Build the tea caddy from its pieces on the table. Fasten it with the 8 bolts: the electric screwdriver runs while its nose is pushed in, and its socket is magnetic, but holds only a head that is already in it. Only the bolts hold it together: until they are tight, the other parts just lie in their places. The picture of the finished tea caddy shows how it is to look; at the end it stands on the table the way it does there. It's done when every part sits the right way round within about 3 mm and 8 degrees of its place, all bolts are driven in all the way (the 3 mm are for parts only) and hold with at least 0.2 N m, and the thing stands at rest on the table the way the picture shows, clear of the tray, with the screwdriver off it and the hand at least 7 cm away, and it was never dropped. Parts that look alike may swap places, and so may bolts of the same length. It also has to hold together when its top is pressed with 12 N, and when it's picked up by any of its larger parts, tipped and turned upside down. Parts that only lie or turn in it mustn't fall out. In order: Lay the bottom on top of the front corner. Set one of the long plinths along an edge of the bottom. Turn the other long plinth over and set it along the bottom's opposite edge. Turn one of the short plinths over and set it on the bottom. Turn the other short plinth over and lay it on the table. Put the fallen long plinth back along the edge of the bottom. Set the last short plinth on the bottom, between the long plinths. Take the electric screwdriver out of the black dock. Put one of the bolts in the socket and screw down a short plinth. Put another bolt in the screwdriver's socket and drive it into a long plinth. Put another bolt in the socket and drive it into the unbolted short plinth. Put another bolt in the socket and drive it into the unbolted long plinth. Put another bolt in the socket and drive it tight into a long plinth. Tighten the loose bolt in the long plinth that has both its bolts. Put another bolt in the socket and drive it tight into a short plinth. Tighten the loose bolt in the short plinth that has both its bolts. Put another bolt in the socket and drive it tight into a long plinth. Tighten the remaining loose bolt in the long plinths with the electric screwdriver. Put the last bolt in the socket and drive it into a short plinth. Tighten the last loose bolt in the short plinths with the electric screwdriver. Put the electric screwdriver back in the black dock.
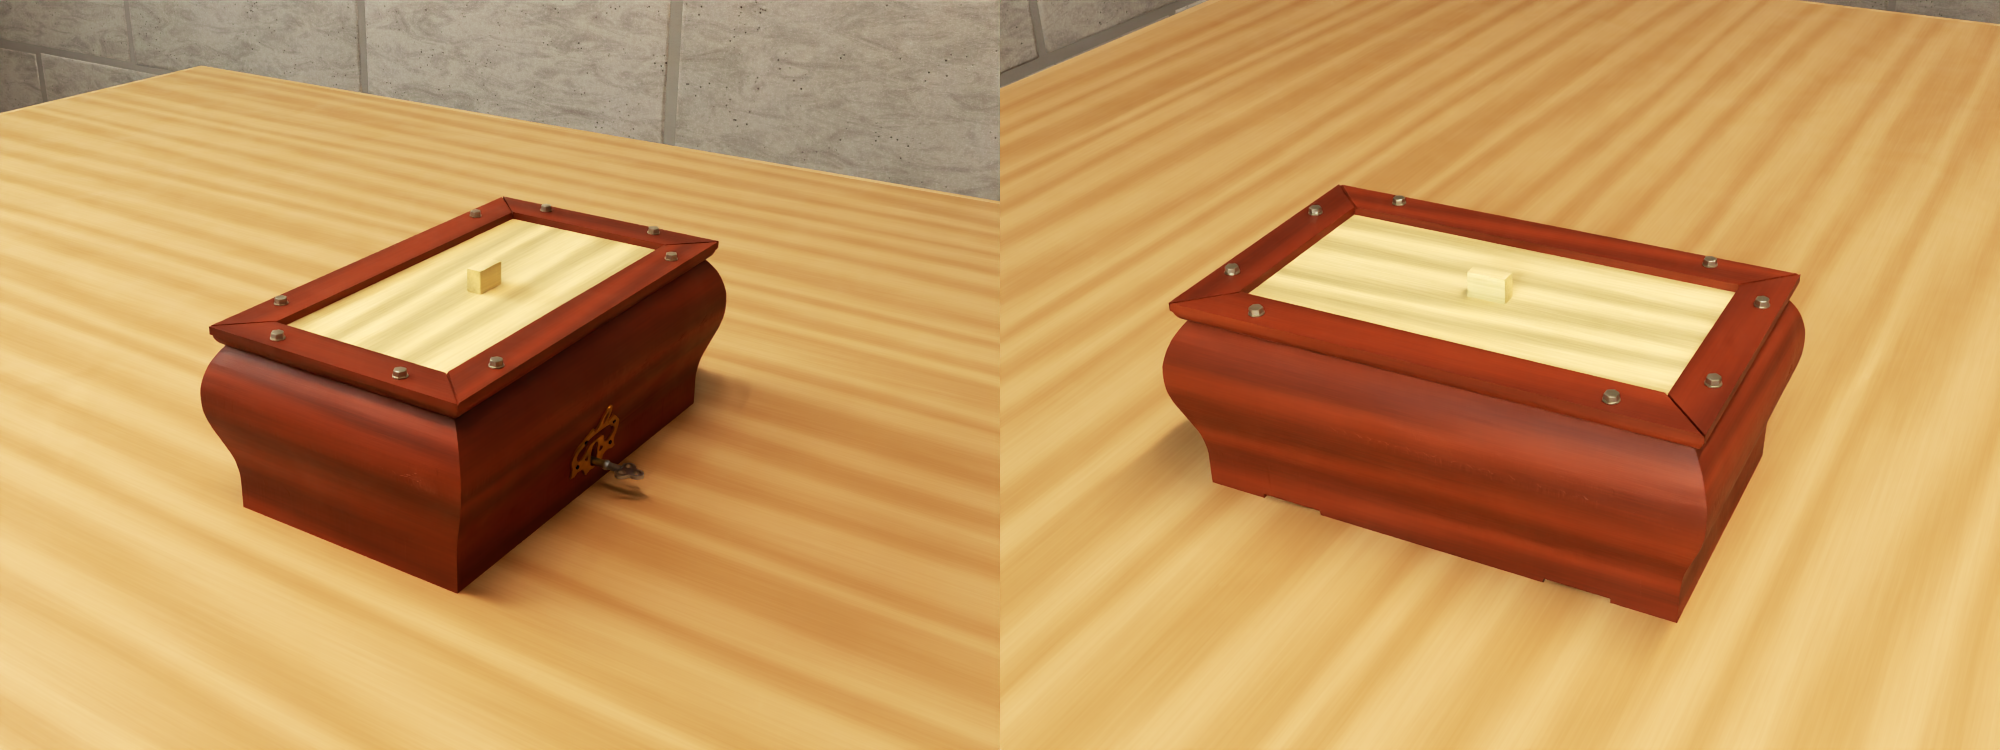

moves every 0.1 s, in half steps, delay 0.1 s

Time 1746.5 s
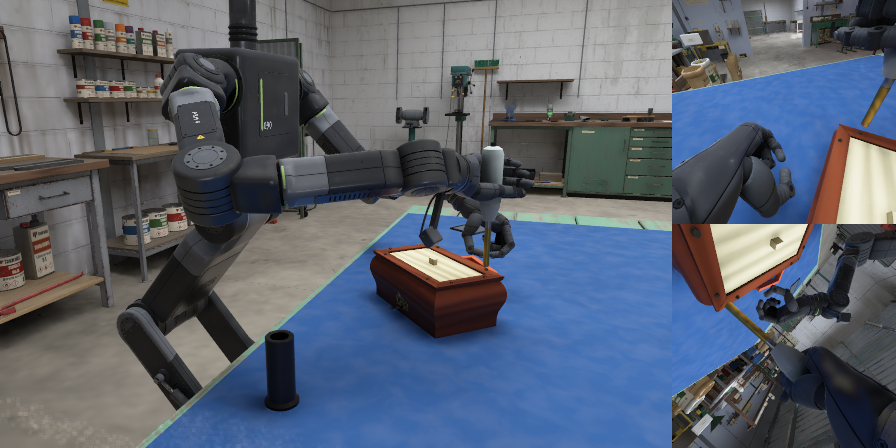C514 R578539454600507504495519598000t518567615i521578626m504542622r488559620l472565609e454532426 L574579490483587454407501536002t517465606i518441608m507456574r490459566l479461560e523558591

hold
hold
Rt501519487
hold
hold
hold
hold
hold
hold
hold
hold
hold
hold
hold
Rt501518488
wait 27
Rt502519487
hold
hold
hold
Rl501499499
hold
hold
hold
Rl500501500
hold
hold
hold
hold
hold
hold
hold
hold
hold
hold
hold
hold
hold
Rl499500500
hold
hold
hold
Rl501500500
Rt501518488
hold
hold
hold
Rt501519487
hold
hold
hold
hold
hold
hold
hold
hold
hold
hold
hold
hold
hold
hold
Rl499500500
hold
R499494503 L499496503499500498500
R496488501 L497488503496500491500
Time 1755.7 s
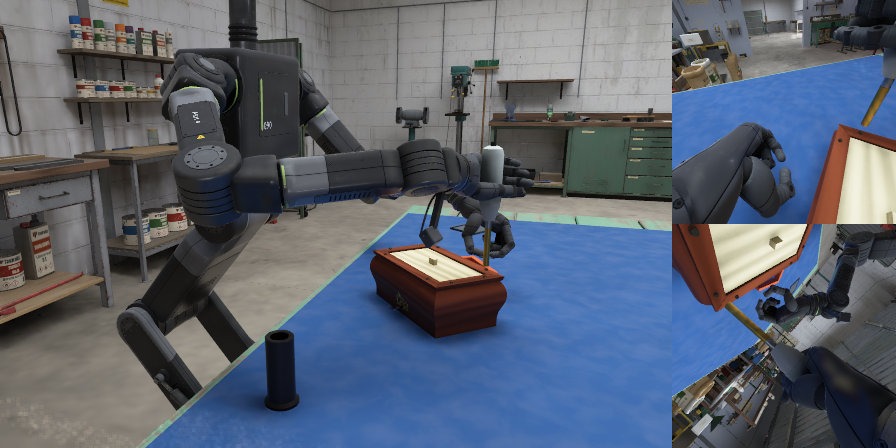C514 R579539454600507504495519598000t518567615i521578626m504542622r488559620l471566608e454532426 L574579490484587454407501536002t517465606i518441608m507456574r490459566l479461560e523558591

R494480502501502502500l501499500 L497478503494500483500e496506517
R484472498501508502500 L495460510491500478500
R473466491500514500500 L496446519493500475500
R457468482498522501500 L495432536493500477500
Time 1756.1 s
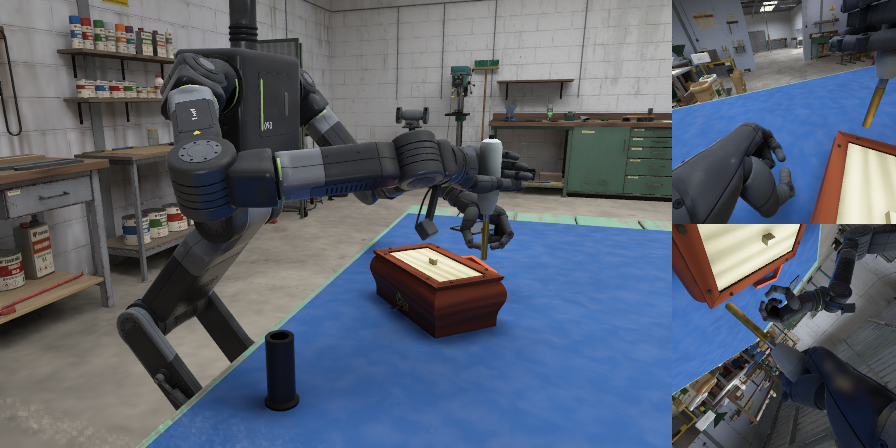C514 R576535452600507499500519598000t518567615i521578626m504542622r488559620l471565608e450528423 L574572492496587450408517536002t517465606i518441608m507456574r490459566l479461560e522560596

R444474477499530503500m501493496 L492428552496502478500
R452484480499526503500 L491446549498502484500
R467490487500518500500 L495470536
R481496490501512502500m501494497 L499484524500500496500
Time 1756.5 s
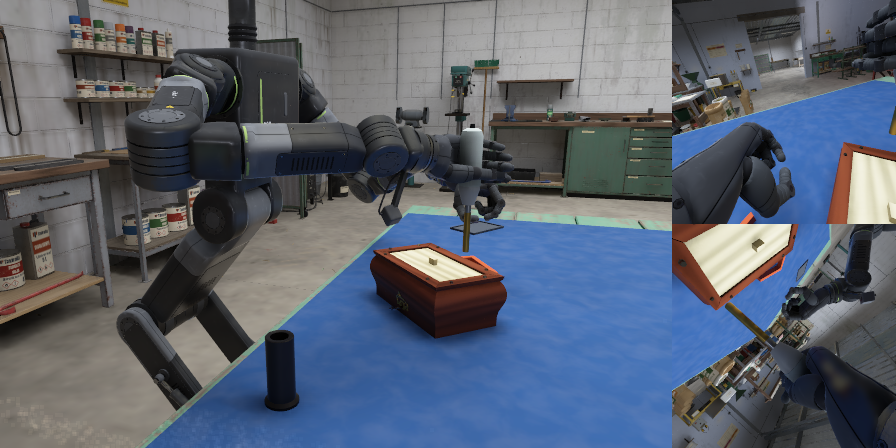C514 R566532447598507482517520597000t518567615i521578626m505542622r488559620l471565608e440517417 L572562501506586449411528536002t517465606i518441608m507456574r490459566l479461560e522560604

R483496489501510502500 L500486522500502496500
R480496497501508502500e483480494 L498488522500502496500
R478496498501508502500m501493496e477520502 L497488525500500496500
R480496493501510502500 L494486524500500496500
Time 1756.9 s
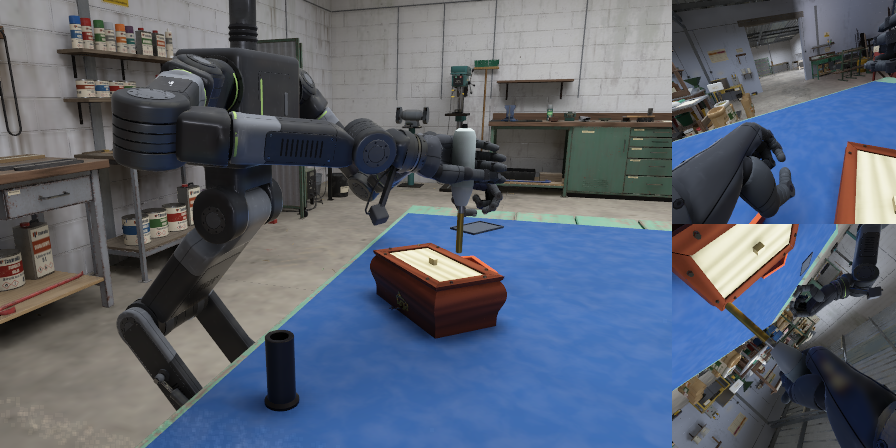C514 R563532446597507476523520595000t517567615i521578626m504542622r488559620l471565608e437514416 L573560505508586449412530536002t517465606i518441608m507456574r490459566l479461560e522559608

R480496486500512500500t502519488m501493497 L496486523500500496500
R476494488500516500500m501494498 L497482531500502496500
R464496484501522502500t502519487 L497474548502502493500e503486548
R454494479501528502500m501493496 L496464562501502491500
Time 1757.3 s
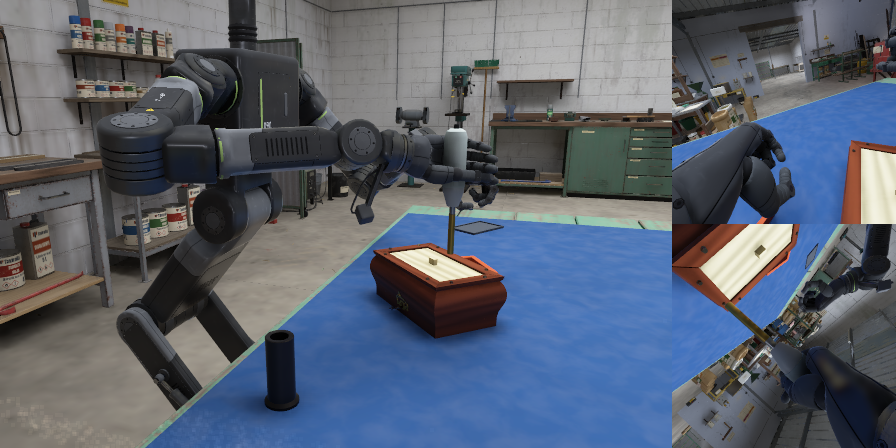C514 R557532442593508465533519592000t518565617i521578626m504543623r488559620l471565608e430523418 L572556511511586450413533537002t517465606i518441608m507456574r490459566l479461560e522558615

R443492475500532500500m502491495 L492460574503502490500
R431490471500540500500e444576539 L488460590505502490500
R421490468500544500500m501493496e447596557 L487458601505502492500
R418492465500548500500e456610575 L488460603507502495500
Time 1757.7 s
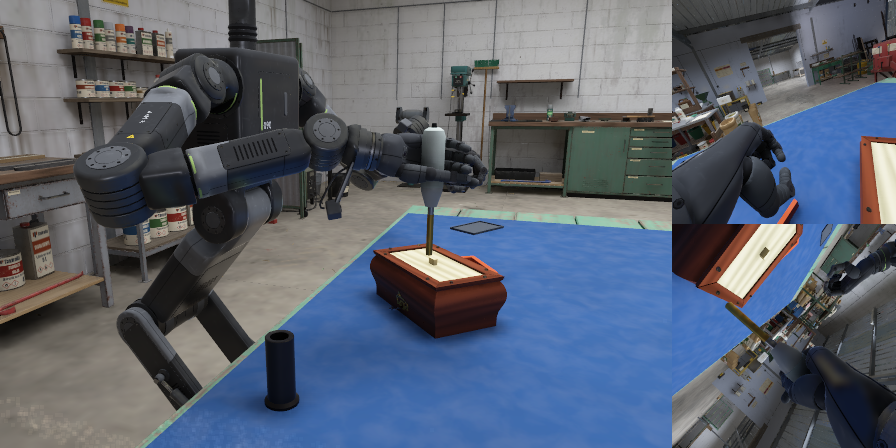C514 R543531435582508443555519581000t518567615i521578626m504542622r488559620l472565608e419537425 L570548528517586452416538539002t517465606i518441608m507456574r490459566l479461560e521553631

R424494465498546501500e470608584 L489460601507502497500
R436496467498540501500e489600588 L491460600511502500500
R451496474501530502500e509594591 L492462602511502502500
R468496484501522502500e524580585 L495466605513502506500
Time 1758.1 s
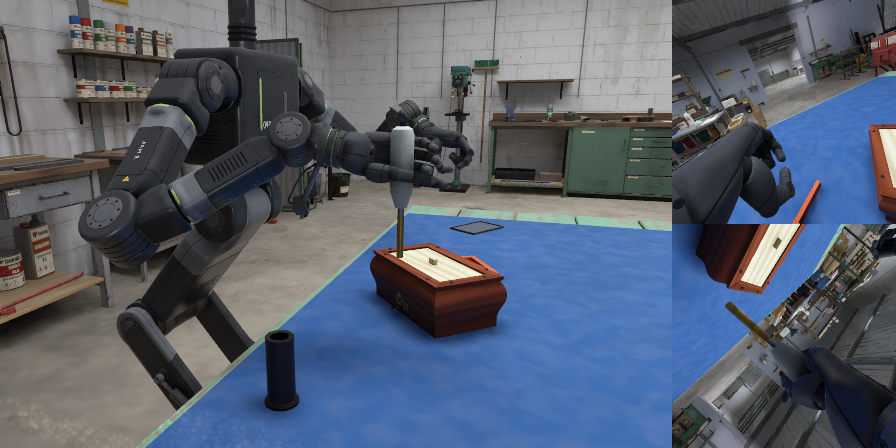C514 R529530427563507423575520563000t518567615i521578626m505542622r488559620l472565608e415556442 L568541549517589457417536543002t517465606i518441608m507456574r490459566l479461560e518540651

R485496493501512502500t501518488e526556563 L498468606514502508500
R496498500501506502500 L500470607515502511500
L499474603513504512500
L496476596514504514500
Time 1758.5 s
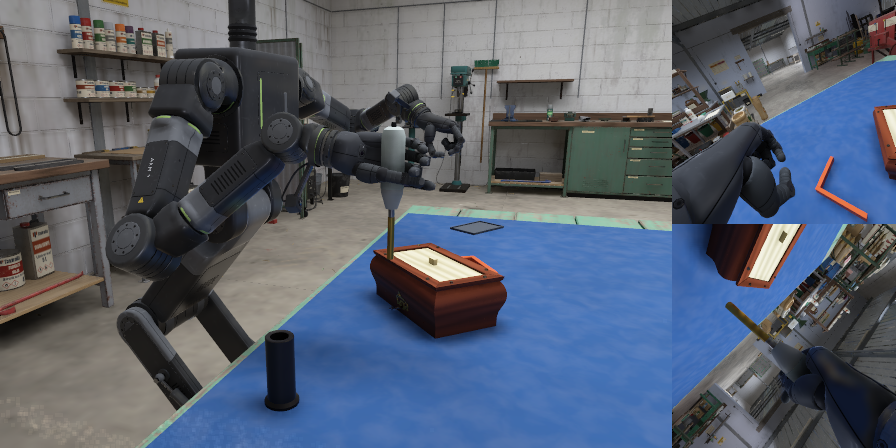C514 R526530426559507419578520559000t518567615i521578626m505542622r488559620l472565608e418564451 L567535570511593466416527547002t517465606i518441608m507456574r490459566l479461560e510517669

R500498500502500499500 L492482586514504514500
L494484573513502517500e458348525
L499486565513502518500
R502498499 L502490549512502521500
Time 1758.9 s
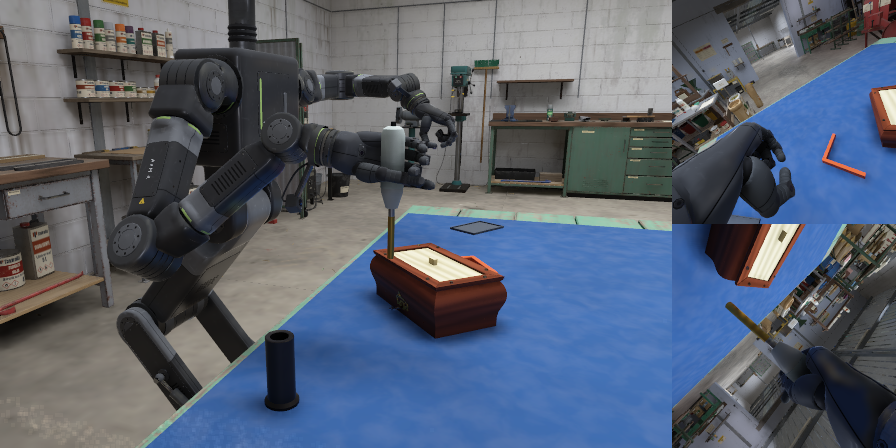C514 R526530426559507419578520559000t518567615i521578626m505542622r488559620l472565608e419564451 L566532586500597475415513550002t517465606i518441608m507456574r490459566l479461560e501488676

L502494533510502522500
L502498516506502517500
L500498506505500507500
Rl501500500 L499500498
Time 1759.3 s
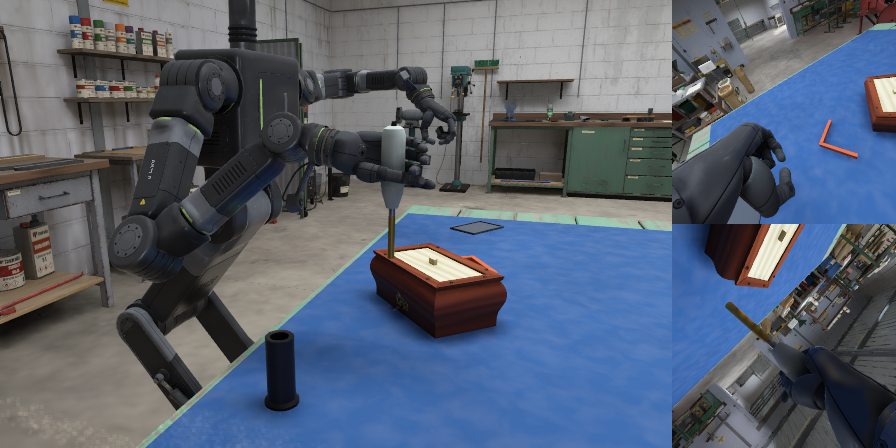C514 R526530426559507419578520559000t518567615i521578626m505542622r488559620l472565608e419564451 L566531591489597480414501552002t517465606i518441608m507456574r490459566l479461560e502491676

hold
L499500498
hold
Rl500501500
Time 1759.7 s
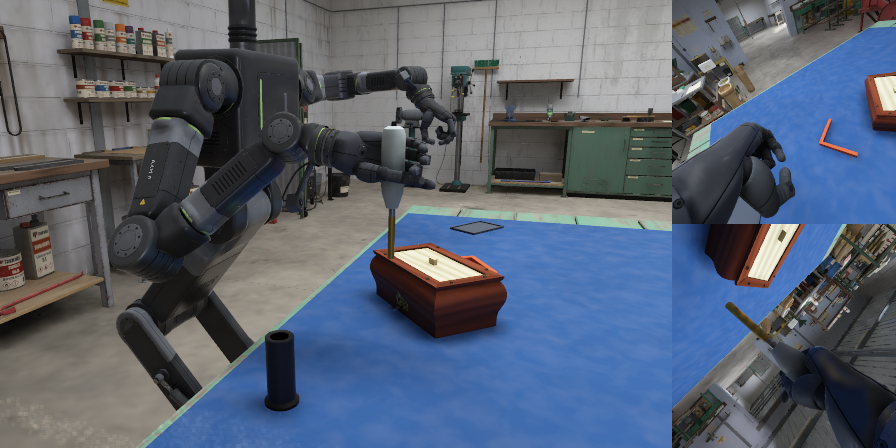C514 R526530426559507419578520559000t518567615i521578626m505542622r488559620l472565608e419564451 L566531591489597480414501551002t517465606i518441608m507456574r490459566l479461560e502491676

hold
hold
B499499500
B492496500
B481491500
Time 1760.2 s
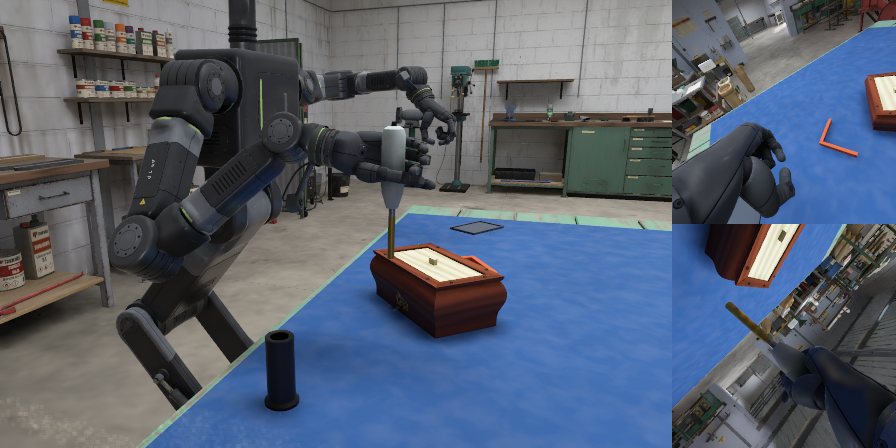C514 R526530426559507419578520559000t518567615i521578626m505542622r488559620l472566608e418564451 L566532591489597480414501551002t517465606i518441608m507456574r490459566l479461560e501491675

B468485499
B457479499
B450475499
B446473500
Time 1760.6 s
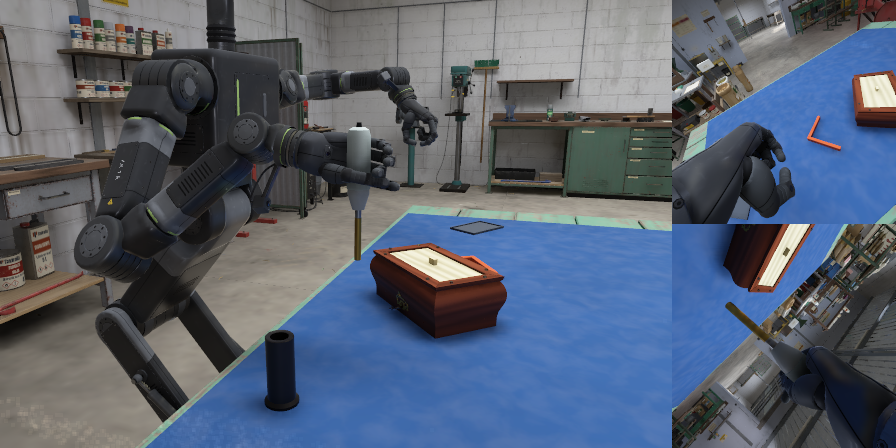C514 R505530424558507419579520559000t518567615i521578626m505542622r488559620l472566608e398564449 L546531589489597480414501552002t517465606i518441608m507456574r490459566l479461560e482490673

B445474500
B448475499
B455478499
B464483500
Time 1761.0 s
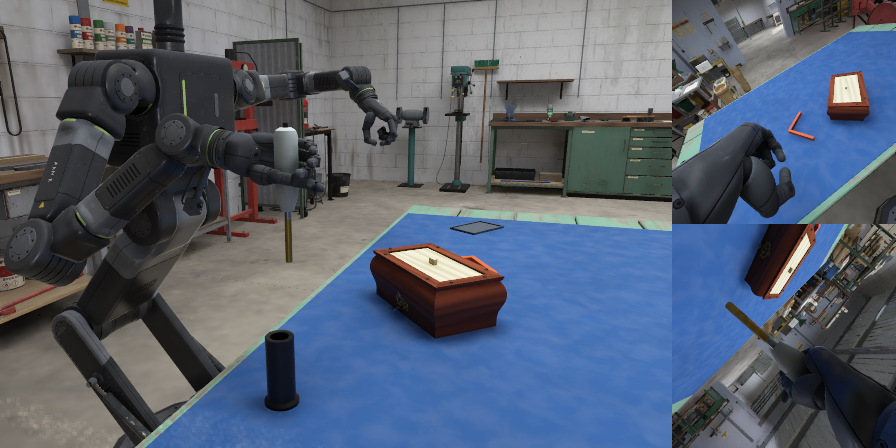C514 R480529422558507419579519559000t518567615i521578626m505542622r488559620l472566608e374564447 L521531586490597480415501552002t517465606i518441608m507456574r490459566l479461560e458491671

B476489500
B489494500
hold
Rl499500500
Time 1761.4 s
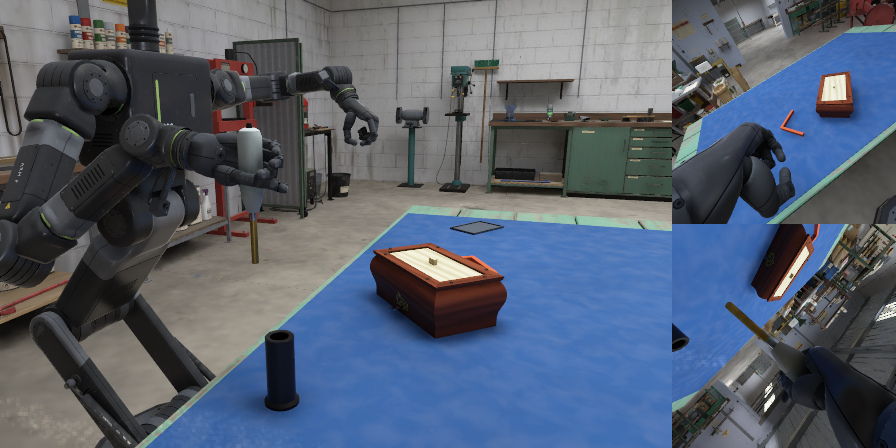C514 R473530421559507419579520559000t518567615i521578626m505542622r488559620l472566608e367564446 L514531586489597480414501552002t517465606i518441608m507456574r490459566l479461560e451493670

hold
hold
hold
Rl501499500
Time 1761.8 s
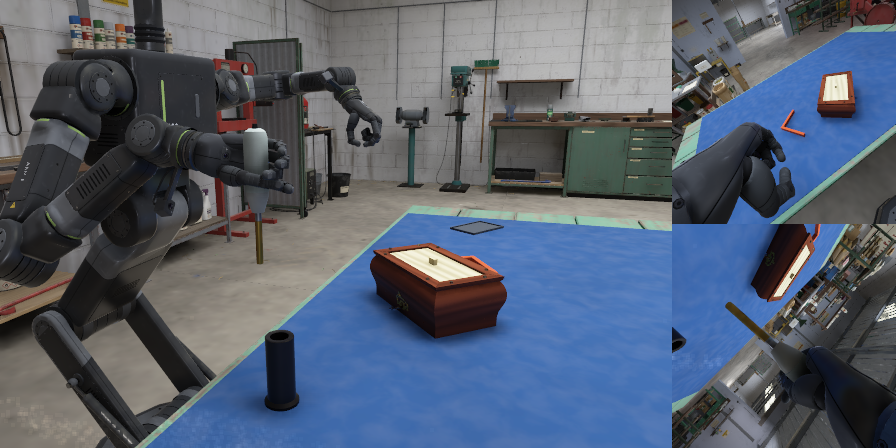C514 R474530421558507419579520559000t518567615i521578626m505542622r488559620l471566608e367564446 L515531586489597480414501552002t517465606i518441608m507456574r490459566l479461560e451491670

hold
hold
hold
hold
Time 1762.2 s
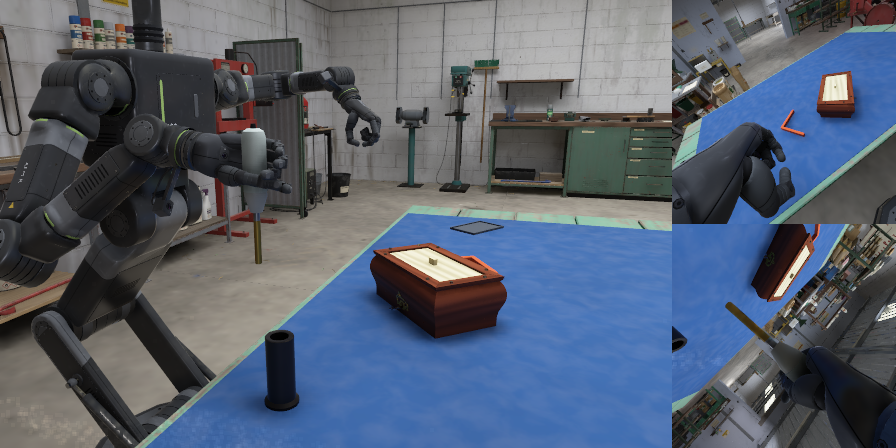C514 R474530421558507419579520559000t518567615i521578626m505542622r488559620l472566608e367564446 L515531586489597480414501552002t517465606i518441608m507456574r490459566l479461560e451491670

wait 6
R500506500
R502514499e500516523
R502526499e504526544
R504532500e503530552
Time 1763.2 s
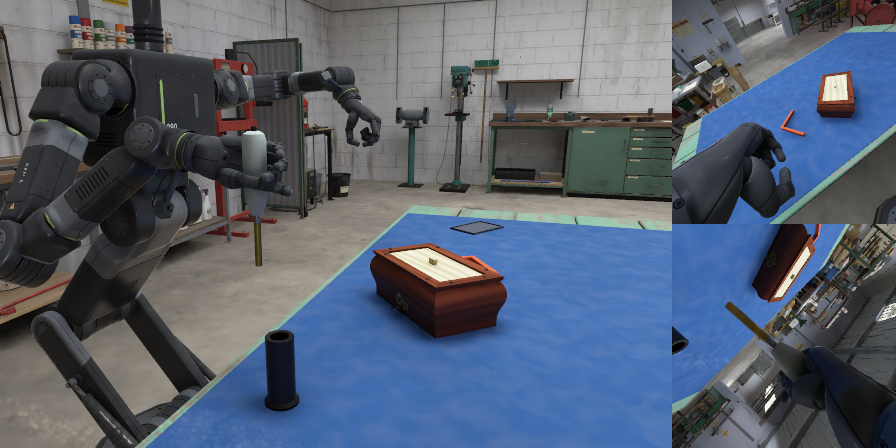C514 R474532421558507419579520559000t518567615i521578626m505542622r488559620l472566608e367567451 L515531586489597480414501552002t517465606i518441608m507456574r490459566l479461560e451491671

R505532502e500524545
R504524500
R502514499e499512520
R500506500502500499500m501492496
